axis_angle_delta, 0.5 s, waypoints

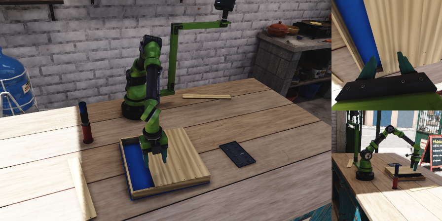R 473 -69 87, 1 9 -100, 10 99 9, 58. Camera 1088 -319 751, -76 35 -55, 39 92 5

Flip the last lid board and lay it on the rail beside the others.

position: -0.5 1.5 0.8; rotation: -0.58 0.53 0.61 0.4
